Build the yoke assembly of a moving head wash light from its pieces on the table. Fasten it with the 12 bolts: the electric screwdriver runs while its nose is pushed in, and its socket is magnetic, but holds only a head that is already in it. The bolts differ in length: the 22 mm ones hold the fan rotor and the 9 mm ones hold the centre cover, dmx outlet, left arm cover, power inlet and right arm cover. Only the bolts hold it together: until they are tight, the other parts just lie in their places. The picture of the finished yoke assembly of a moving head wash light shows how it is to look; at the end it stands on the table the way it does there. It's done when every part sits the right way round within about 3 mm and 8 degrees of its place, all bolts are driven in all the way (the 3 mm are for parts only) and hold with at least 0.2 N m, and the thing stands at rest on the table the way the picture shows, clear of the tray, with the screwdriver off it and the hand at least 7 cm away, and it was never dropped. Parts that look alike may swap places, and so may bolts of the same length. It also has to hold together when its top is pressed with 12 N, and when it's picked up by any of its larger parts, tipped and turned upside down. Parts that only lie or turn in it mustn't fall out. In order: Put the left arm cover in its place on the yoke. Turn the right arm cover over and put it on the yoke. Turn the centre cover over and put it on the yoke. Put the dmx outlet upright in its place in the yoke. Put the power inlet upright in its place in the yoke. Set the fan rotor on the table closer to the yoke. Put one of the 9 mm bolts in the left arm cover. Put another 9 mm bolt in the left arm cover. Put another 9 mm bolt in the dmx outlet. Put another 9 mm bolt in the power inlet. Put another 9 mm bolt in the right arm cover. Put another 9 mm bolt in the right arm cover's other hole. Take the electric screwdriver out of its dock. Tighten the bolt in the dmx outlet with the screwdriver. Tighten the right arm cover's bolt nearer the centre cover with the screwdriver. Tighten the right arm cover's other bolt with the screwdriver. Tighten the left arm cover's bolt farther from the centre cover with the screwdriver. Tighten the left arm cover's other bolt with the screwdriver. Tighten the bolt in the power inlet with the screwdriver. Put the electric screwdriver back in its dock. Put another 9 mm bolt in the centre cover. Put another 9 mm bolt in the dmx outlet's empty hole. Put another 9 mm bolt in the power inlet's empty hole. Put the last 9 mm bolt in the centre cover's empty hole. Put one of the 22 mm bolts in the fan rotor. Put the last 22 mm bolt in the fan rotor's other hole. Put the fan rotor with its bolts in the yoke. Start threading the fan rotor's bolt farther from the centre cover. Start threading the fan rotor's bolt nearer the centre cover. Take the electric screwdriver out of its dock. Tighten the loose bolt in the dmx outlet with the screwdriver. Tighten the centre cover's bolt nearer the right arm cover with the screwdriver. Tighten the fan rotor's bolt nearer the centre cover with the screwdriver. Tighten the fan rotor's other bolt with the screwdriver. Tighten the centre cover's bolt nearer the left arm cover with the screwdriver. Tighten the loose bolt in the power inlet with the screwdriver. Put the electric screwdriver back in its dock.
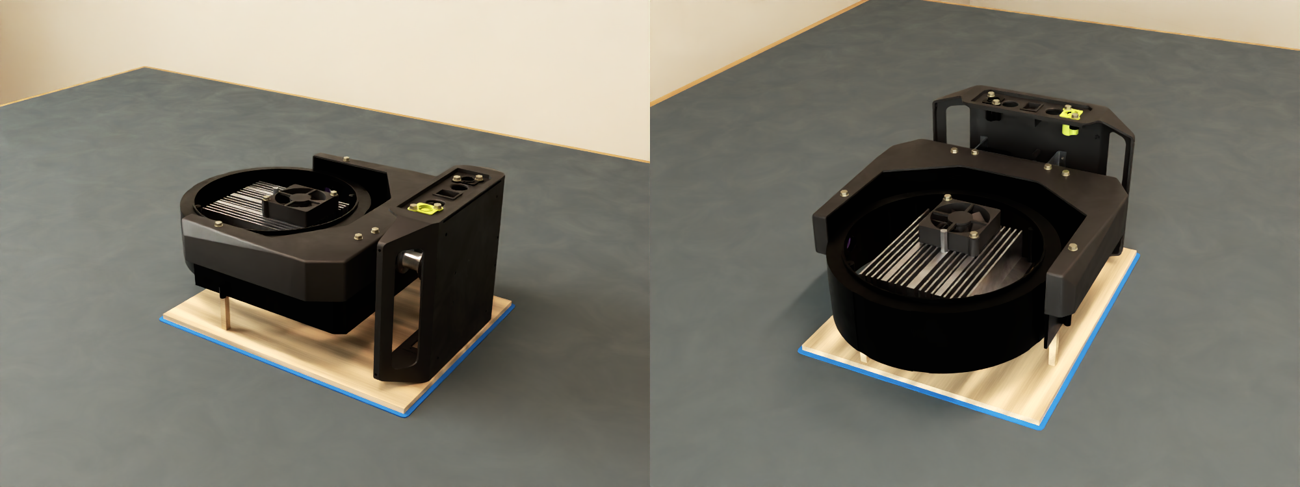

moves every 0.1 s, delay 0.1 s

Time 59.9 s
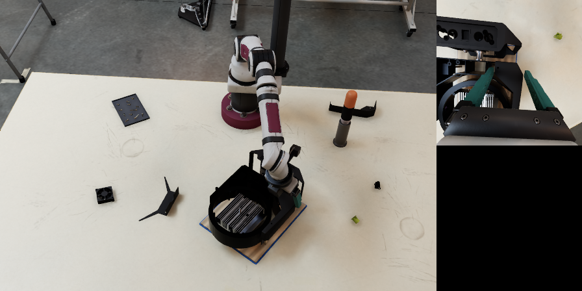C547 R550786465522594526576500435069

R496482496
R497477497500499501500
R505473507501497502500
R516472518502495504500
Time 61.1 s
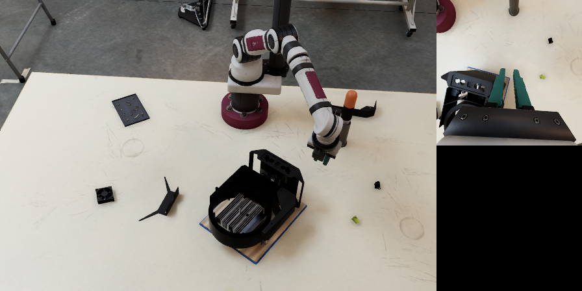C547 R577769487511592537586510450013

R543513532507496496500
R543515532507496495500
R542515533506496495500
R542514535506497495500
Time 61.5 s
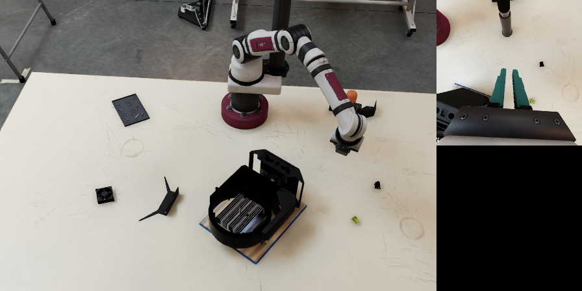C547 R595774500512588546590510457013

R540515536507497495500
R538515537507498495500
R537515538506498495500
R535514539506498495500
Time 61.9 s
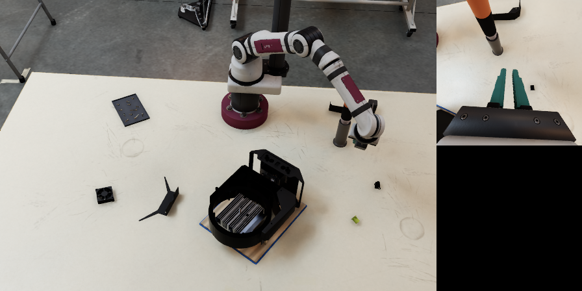C547 R612780515515582555592508463013

R533514541506498496500
R532513543506498496500
R530512545505498496500
R527512547505498496500
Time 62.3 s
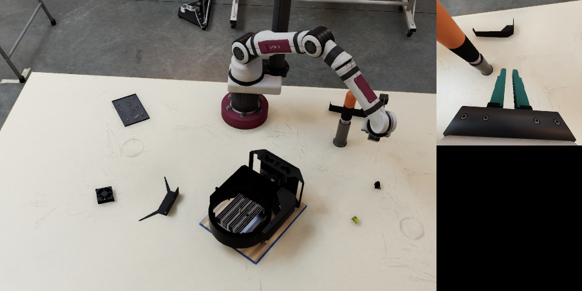C547 R624786530516578561594506466013

R524511548504498496500
R521511548503498497500
R517512550502497497500
R513513551502497497500
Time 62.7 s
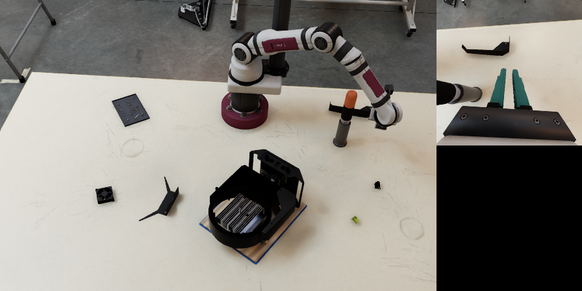C547 R636791553517573566596504471013

R510516547501498498500
R508518541501498499500
R505517529
R503514519
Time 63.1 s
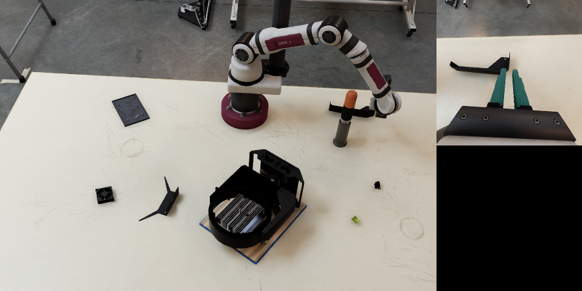C547 R640797572516571568597502475013

R502509509
R501504504
hold
hold
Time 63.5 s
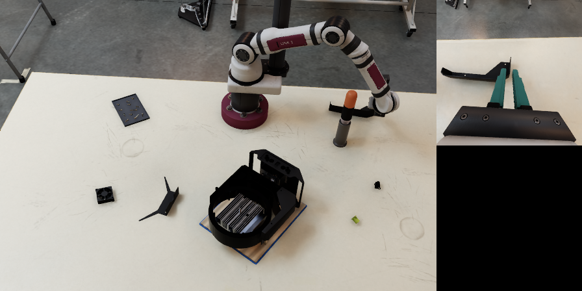C547 R641801577516571568597501475013

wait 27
R500501501
R501504504
R502507507499500500500
R503509509
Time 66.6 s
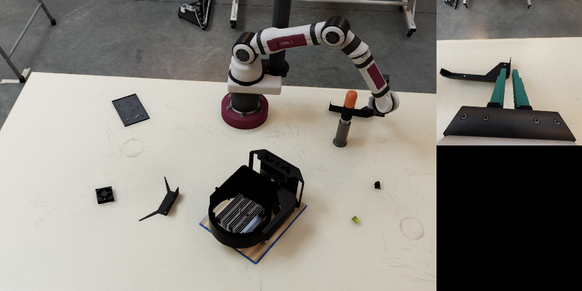C547 R642802578517571568597501475013

R503509510
R503509509
R502508507
R502505505
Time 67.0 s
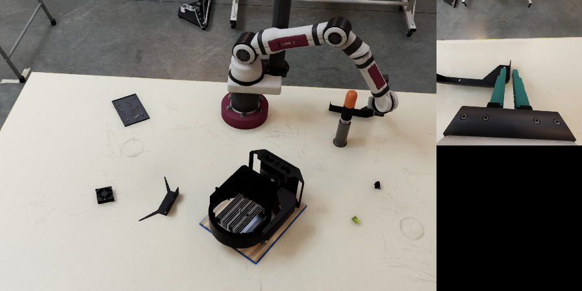C547 R643806582516572568597501475013

R501503504
hold
R500501501
R500500500500500500486
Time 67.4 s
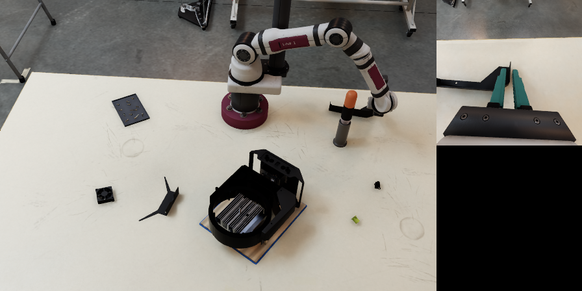C547 R643808584516572568597501475013

hold
hold
hold
hold
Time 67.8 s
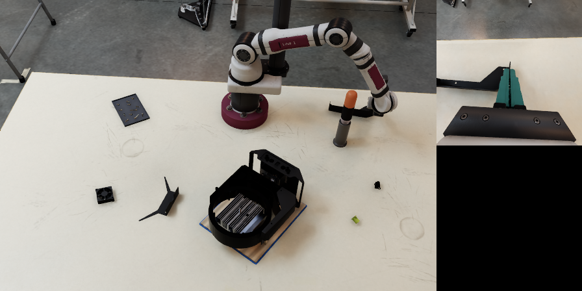C547 R643808584516572568597501475001

hold
hold
hold
R501501500500500499500
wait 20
R500498500
R500491500
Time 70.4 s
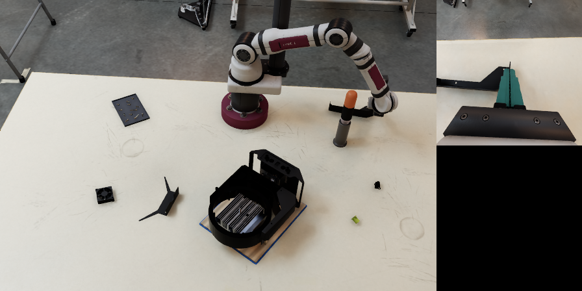C547 R643808584516572568597502475001

R501482498501501500500
R504474491502504503500
R506468482505508506500
R506463472507512509500
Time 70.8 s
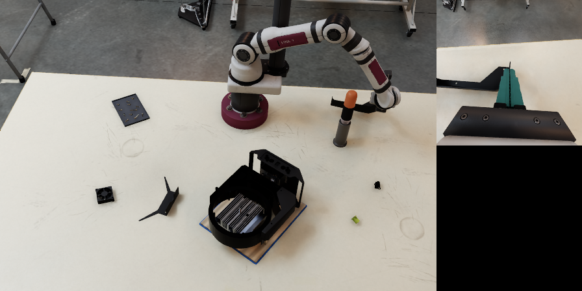C547 R644799581517571569596504471001

R506461465509514511500
R504461462509514513500
R500462461509514513500
R496462461509513513500
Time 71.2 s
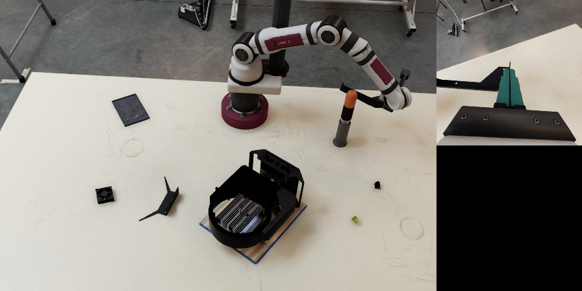C547 R646783566520566573586524455001

R493461462509513513500
R489462463508512513500
R485464464506511511500
R482465463505509509500
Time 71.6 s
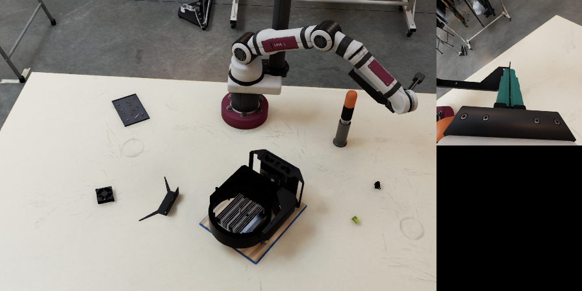C547 R642767550522561576570545444001

R479468462504508507500
R476475459502507504500
R473485457499504499500
R472500456496500494500
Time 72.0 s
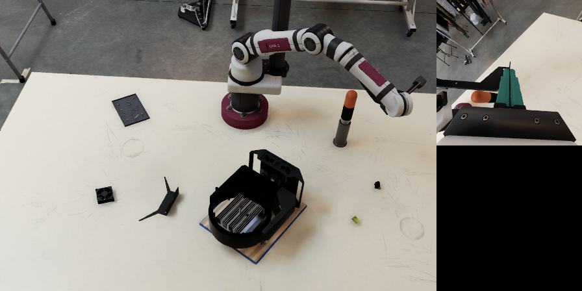C547 R633755533526560575559551438001

R473514457492497490500
R475527460490495488500
R477536464489494488500
R479541469488494488500
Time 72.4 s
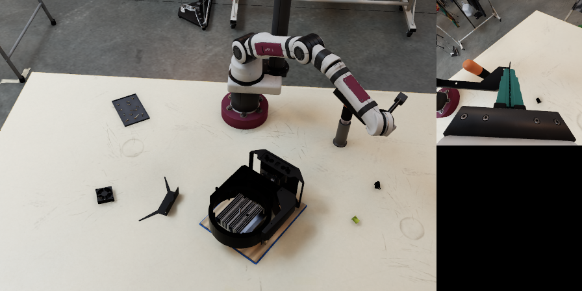C547 R622762515533564570569535436001

R480545472488493489500
R482547474489494491500
R483549477490495492500
R485550480490495493500
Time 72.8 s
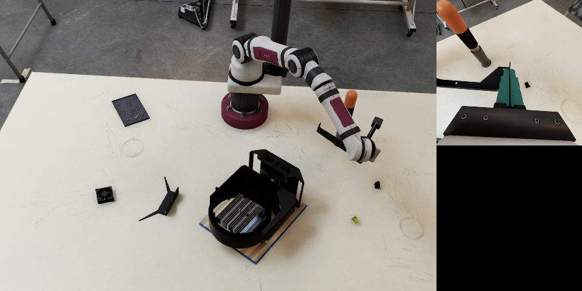C547 R614780504537568563578513439001

R488548485491496495500
R492543490494498497500
R496536494497499499500
R498528497
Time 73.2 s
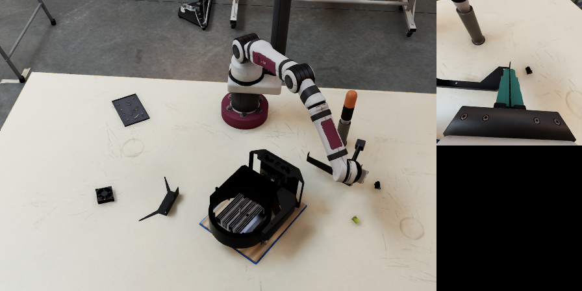C547 R610799498539571559582502442001

R499520499
R500513499
R500507499499500500500
R500503500
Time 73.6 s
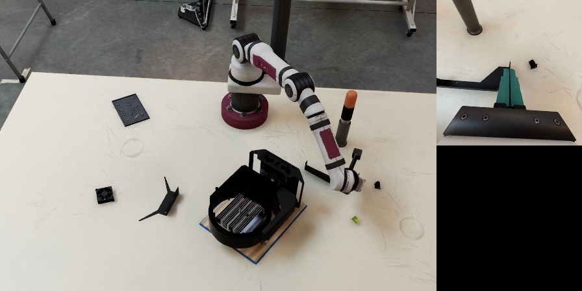C547 R609807498539572558582502443001

R500501500
hold
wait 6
R500501500500500500514
R500501500500500500506
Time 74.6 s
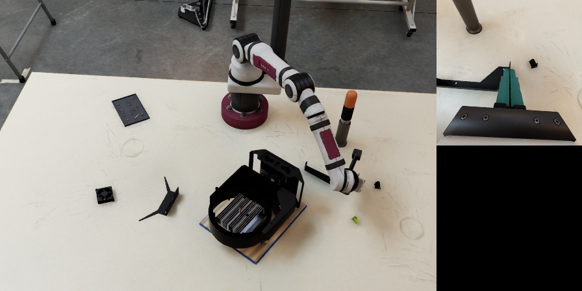C547 R609808498539572558582502443001

R500500500500500499512
hold
hold
hold
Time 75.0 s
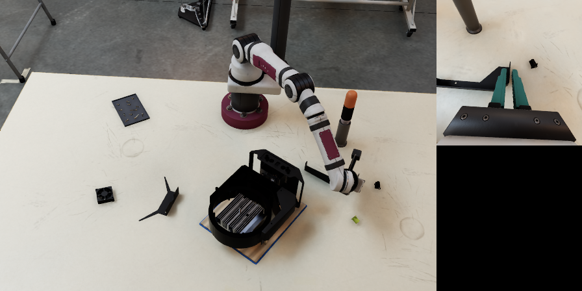C547 R609808498539571558582501443013

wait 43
R498497497
R495491493
R494487490499500502500
R494486489497500504500
